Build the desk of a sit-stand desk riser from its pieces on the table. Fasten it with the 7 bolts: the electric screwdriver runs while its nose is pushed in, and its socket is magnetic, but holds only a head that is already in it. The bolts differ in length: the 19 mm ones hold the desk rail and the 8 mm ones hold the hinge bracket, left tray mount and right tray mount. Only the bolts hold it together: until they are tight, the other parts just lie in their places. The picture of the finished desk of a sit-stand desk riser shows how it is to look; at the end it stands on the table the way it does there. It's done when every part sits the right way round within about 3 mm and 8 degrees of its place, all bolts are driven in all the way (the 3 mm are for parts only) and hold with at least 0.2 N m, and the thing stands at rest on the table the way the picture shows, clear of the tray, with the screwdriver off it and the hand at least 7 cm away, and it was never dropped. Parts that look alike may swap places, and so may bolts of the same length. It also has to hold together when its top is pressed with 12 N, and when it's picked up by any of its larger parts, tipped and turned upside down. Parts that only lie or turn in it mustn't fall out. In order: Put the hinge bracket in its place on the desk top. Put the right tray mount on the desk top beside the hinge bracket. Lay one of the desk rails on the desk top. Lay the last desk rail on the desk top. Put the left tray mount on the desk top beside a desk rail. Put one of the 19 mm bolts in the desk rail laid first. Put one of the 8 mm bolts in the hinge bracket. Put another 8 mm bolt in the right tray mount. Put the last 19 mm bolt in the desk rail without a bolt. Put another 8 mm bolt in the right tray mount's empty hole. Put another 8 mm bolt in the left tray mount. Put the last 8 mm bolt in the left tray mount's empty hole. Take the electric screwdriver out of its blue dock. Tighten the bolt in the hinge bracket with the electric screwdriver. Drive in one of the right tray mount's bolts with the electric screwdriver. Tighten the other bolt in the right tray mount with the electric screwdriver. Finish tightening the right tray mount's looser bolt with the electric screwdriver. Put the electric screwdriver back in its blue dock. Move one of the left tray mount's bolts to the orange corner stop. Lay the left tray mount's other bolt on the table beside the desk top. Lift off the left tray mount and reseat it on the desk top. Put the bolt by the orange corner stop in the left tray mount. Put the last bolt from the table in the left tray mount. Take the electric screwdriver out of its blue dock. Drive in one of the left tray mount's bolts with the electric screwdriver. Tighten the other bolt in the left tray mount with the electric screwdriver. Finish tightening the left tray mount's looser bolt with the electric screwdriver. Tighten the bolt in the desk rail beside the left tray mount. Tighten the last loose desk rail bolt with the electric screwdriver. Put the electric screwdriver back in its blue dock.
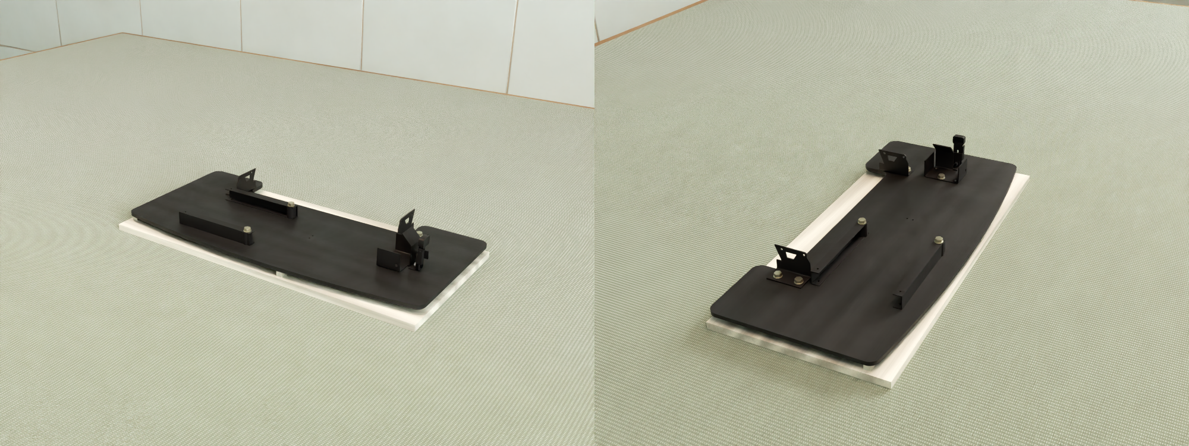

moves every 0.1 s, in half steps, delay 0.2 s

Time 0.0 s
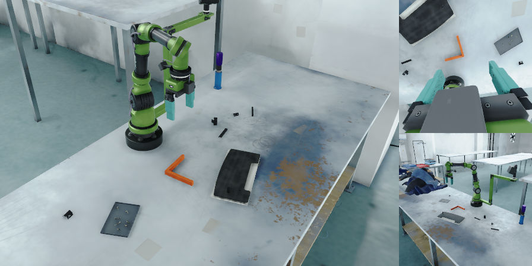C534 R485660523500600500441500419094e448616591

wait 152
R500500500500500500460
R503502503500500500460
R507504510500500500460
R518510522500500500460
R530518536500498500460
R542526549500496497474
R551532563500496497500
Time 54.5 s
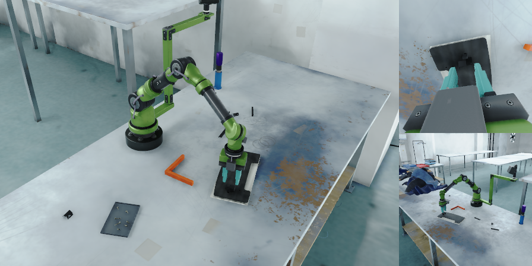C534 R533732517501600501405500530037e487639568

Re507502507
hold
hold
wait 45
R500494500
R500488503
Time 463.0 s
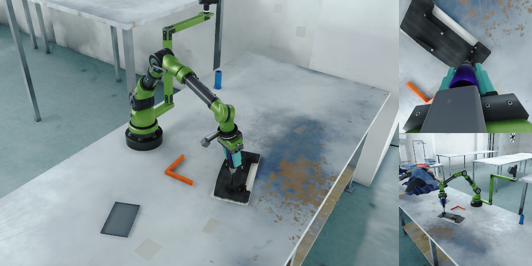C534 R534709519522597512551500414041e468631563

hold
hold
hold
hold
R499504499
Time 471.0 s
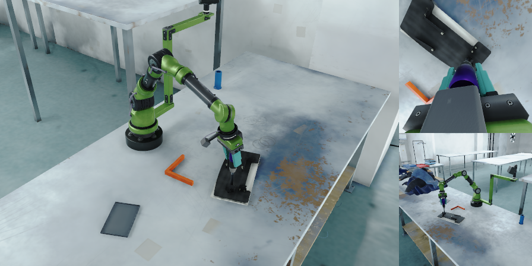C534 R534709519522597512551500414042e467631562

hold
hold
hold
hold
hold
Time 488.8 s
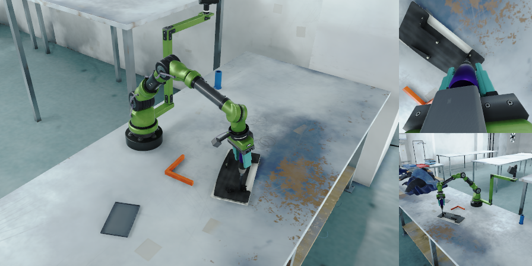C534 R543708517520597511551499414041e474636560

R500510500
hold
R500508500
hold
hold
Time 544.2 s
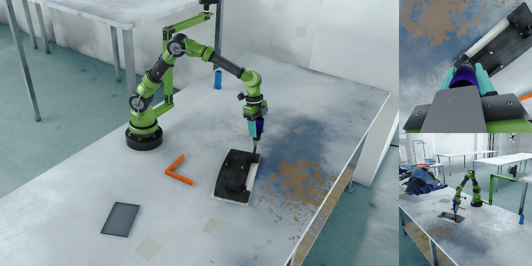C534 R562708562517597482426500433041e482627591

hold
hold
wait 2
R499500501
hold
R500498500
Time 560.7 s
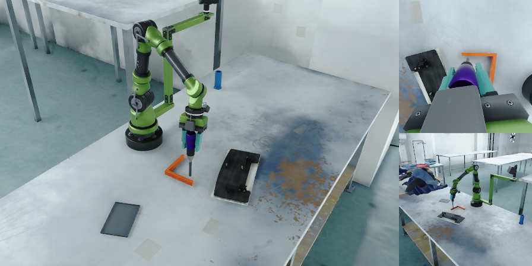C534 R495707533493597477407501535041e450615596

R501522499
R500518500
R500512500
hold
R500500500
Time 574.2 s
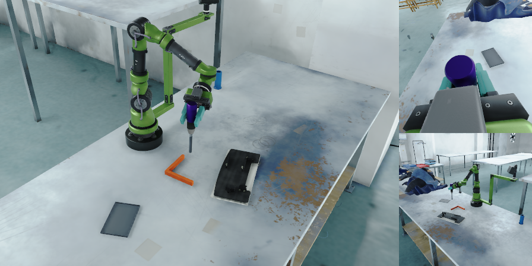C534 R492672526469544416406501535042e444615600

R500498500
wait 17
R500496500
R500492500
R499484501
R499472501
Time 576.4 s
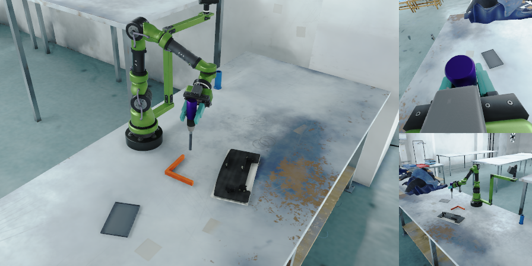C534 R492670526469544416406501535042e443615600

R500456500
R501442499
R501438499
R501442499
R501454499
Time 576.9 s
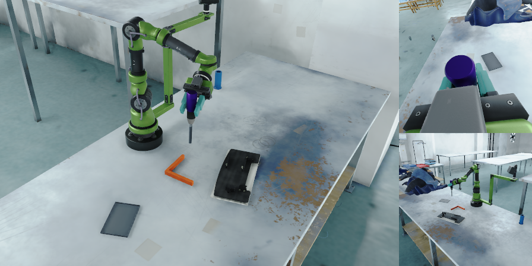C534 R492661526469544416406501535042e440615600

R500470500
R500484500
hold
hold
hold
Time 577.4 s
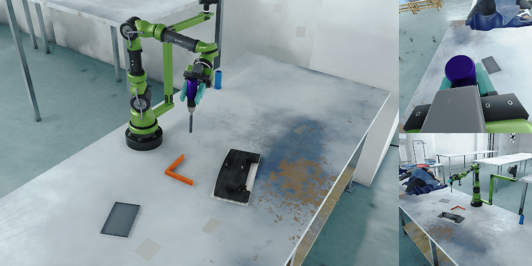C534 R492650526469544416406501535042e438615601

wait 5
R501494501
R501488501
R500476500
R500464500
R499456501
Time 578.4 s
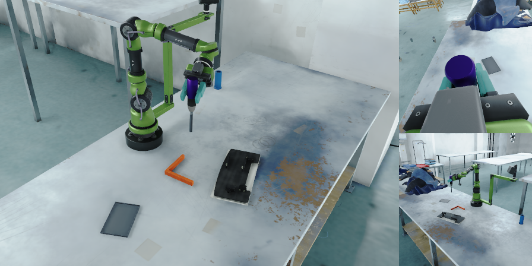C534 R492649526469544416406501535042e438615601

R500456500
R499466499
R500478500
hold
R500496500
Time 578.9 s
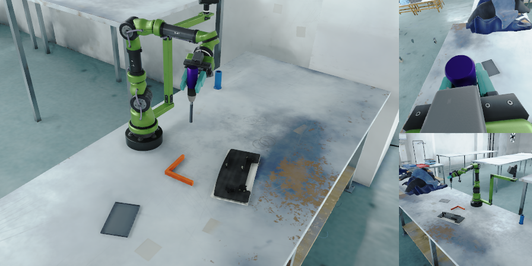C534 R492639526469544416406501535042e437615601

hold
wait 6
R500500500
R501504501500498500500
R503508500503496500500
R504512498507492498500
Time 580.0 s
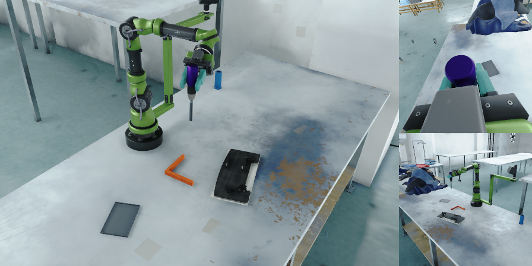C534 R492638526469544416406501535042e437615601

R504516498507490498500
R507520498508488497500
R507524498508484497500
R507526498510480498500e479502511
R508528497513478498500
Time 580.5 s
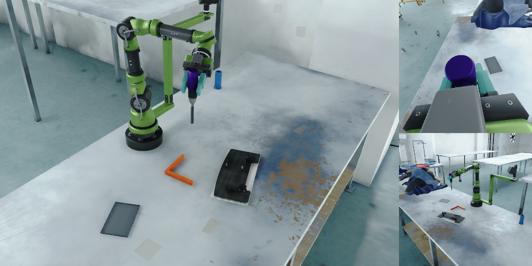C534 R494642525477550416404501526042e434615601

R508530497513478498500e479504514
R510530498513474498500e478504518
R510532498514470499500e478504521
R510534501516468501500e478504521
R510536501516464501500e481504521
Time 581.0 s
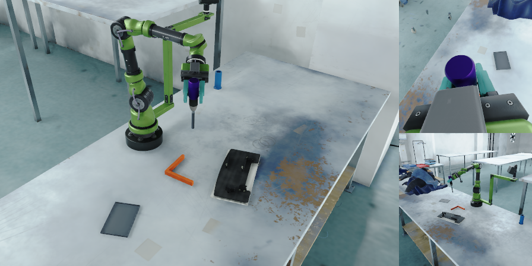C534 R496651525497559420400500504042e428616604

R508536500516462501500e484504520
R508534500516462504500e492504517
R507530501514462505500e498502514
R507528501513464504500e502500510
R506526503512468505500e506500505
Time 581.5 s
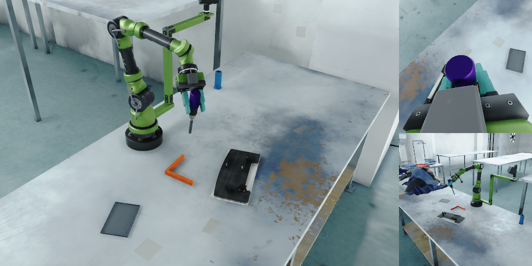C534 R499661525522571433405500469042e424617610

R506526503510468507500e511498502
R504524501509468505500e513498501
R503522503509470505500e515496498
R502520504510470507500e518496495
R503522503509468508500e522496491
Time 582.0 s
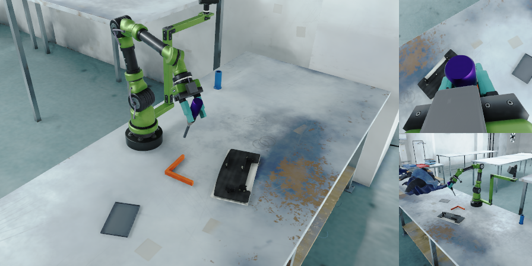C534 R500669525537578449419500442042e426617611

R503522503506468508500e525496490
R503522503506468508500e528496488
R502522504507466510500e532496483
R502524504506462511500
R500526503506460511500e534496475
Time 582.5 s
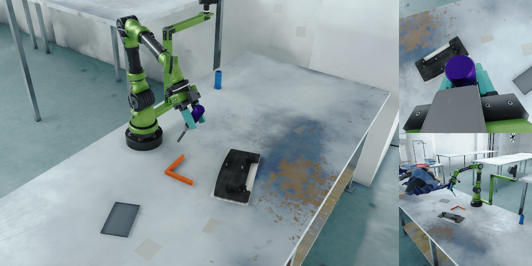C534 R501675526543584468440500420042e433615609

R502528504506458514500
R497532503505456515500
R499534504505450518500
R497536503504446520500
R497538503501446520500e525506452
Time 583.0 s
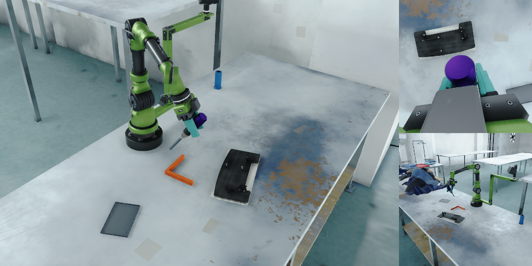C534 R501684527540591490476500403042e442615601

R497538500499448521500
R494540497497440524500
R497540500495442523500e511510453
R499536499492446520500
R498530493489452517500
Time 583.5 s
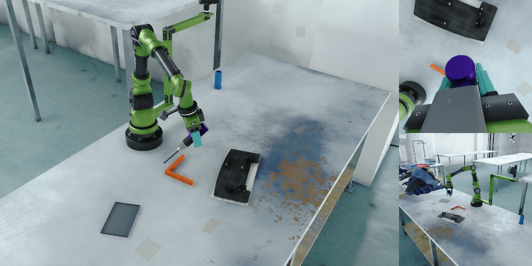C534 R500695527521598507528500404042e449616588

R501524496489458515500e505508477
R500520494491464513500
R498516493492470512500
R501510496493476507500
R501506496496484504500
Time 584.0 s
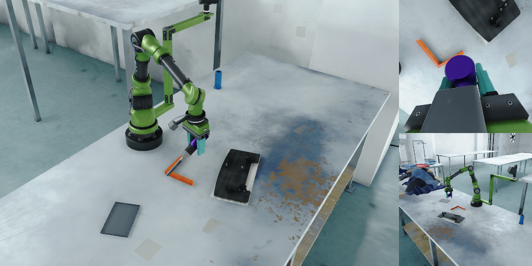C534 R500702525503600503565500424042e450618580

R501502499497490503500
hold
R500498500
hold
hold
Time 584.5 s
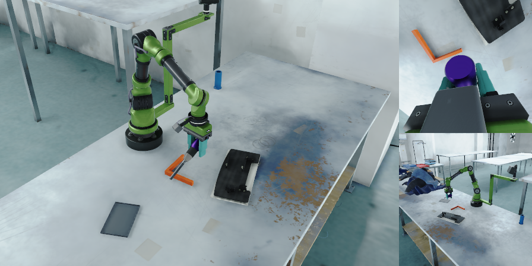C534 R500704525500600500573500431042e451619578

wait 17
R500494500
R500482500
R503464506
R506442514
R512428528501498501500
R523426546504496501500
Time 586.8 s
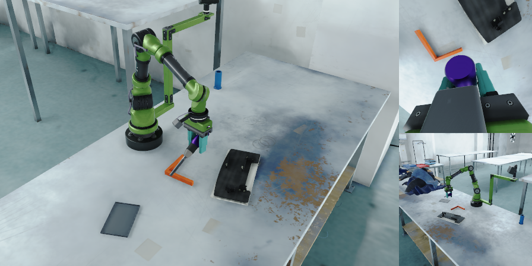C534 R501698526500600500573500431042e451618580

R531438564506496500500
R537456578507496498500
R540472586508494500500
R541488592510492501500
R542496593513490501500
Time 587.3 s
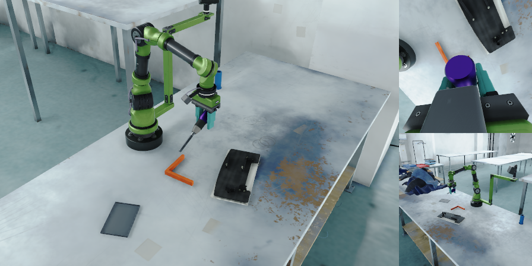C534 R509682542500600505575503434042e450616589

R546498592515490498500
R545498593515490498500
R539500593515490498500
R535500595517488496500
R534496596518488498500
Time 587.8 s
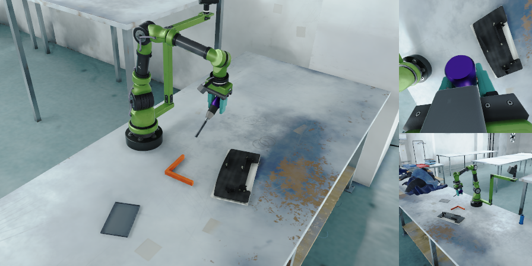C534 R521682568500598518581510442042e451616592

R529494595518488498500
R525496597518488495500
R521496598517488494500
R517496597517490496500
R512496599517490496500
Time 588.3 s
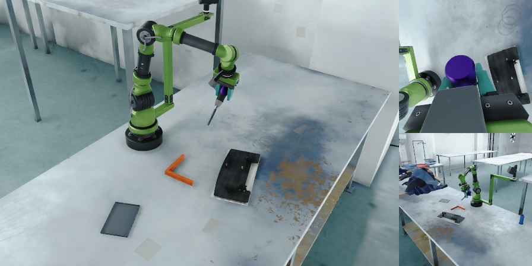C534 R529681595500594534587516454042e454616593

R505498600517490494500e500500503
R503498600517490494500
R504496599518490495500
R504494602517488494500
R503494600518490492500
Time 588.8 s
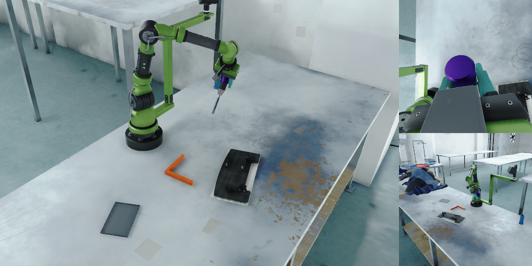C534 R531681623500587549592519466042e455616594

R503494600518492492500
R503494600518490492500
R503496600518490492500
R501498602518492492500
R501498599517492491500
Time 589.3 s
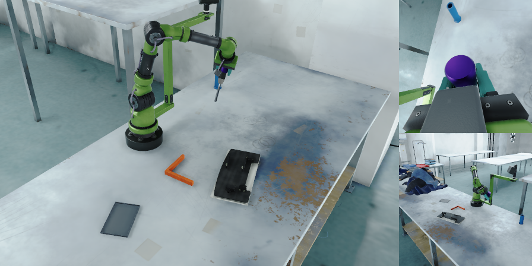C534 R532680651500578563596517479042e459617594

R501496599517492491500
R505494600517492491500
R506496603518492489500
R504498602518494489500
R503498600517494491500
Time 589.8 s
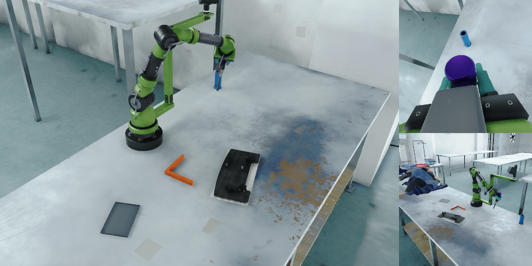C534 R533680680500567574599512490042e470620593

R501498599515494492500
R503496598512496492500
R505496597512498492500
R504498599510498493500
R503498600508498494500
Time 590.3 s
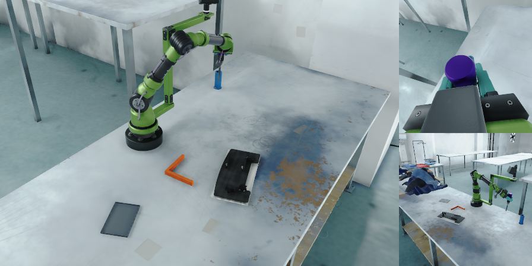C534 R533679708500556583600505497042e485627600

R501496599507498495500
R503498598504500496500
R504500599503500497500
R505502580503500497500
R505506542
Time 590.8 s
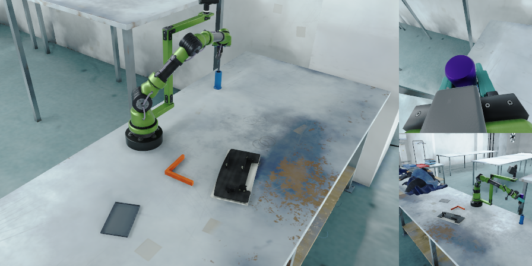C534 R533679736500550586600502499042e493636618

R506508511
R506506500
R503504500
hold
R501500499
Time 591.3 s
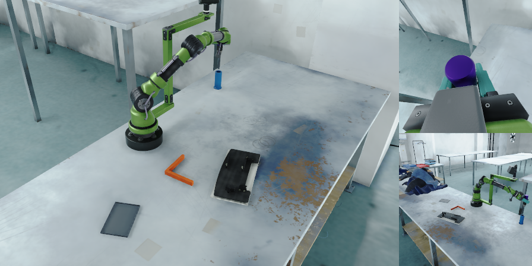C534 R533681744500550587600501499042e495641627

hold
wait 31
R500500500
R500506500
R500514500
R501524499
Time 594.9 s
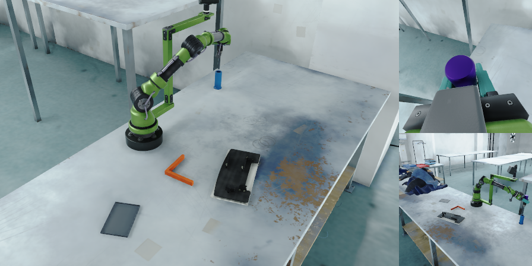C534 R534681744501550587600501499042e495642627

R501534499
R501544499
R501550499
R500550497
R499550499
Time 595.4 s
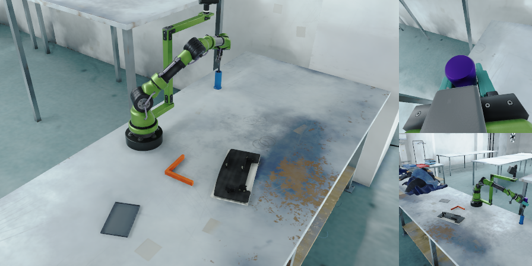C534 R534690744501550587600501499042e498645627

R499550501
R500548500
R500542497
R499534499
R500522500
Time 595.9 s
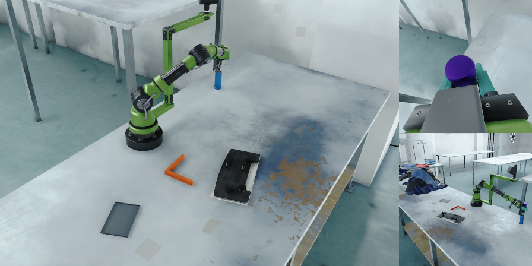C534 R534704744501549587600501499042e504652626

R500512500
R500504500
hold
hold
hold
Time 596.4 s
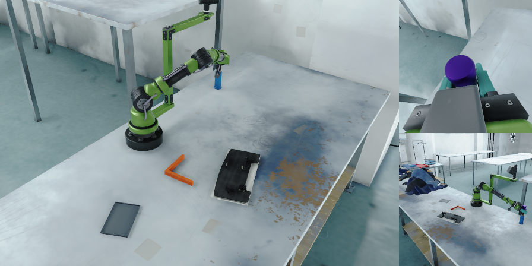C534 R534710744501550587600501499042e506655626

Re505508494
R500500500500500500524
hold
hold
hold
R500502500
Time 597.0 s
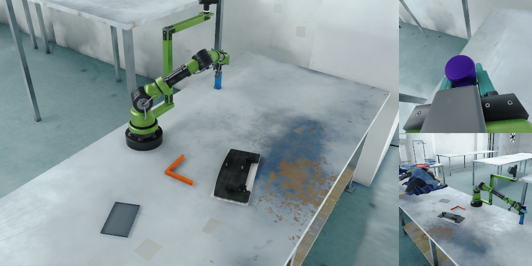C534 R534710744501550587600500499042e506656625

hold
hold
R500498497
R500496492
R501490482
R500482470
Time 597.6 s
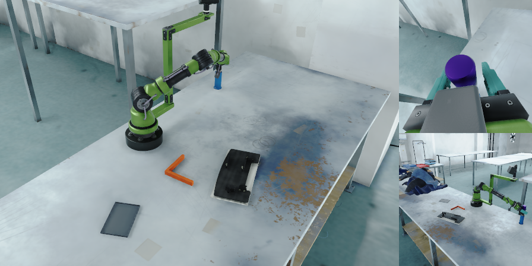C534 R534710744501550587600501499066e507656625

R500474456
R499470445
R499470445
R500472453
R500480465
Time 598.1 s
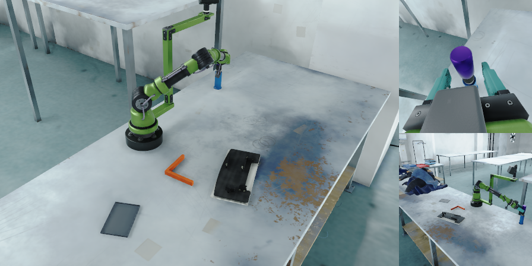C534 R534704734501549587600500499066e506650615

R501488479
R500494492
hold
R500500500
hold
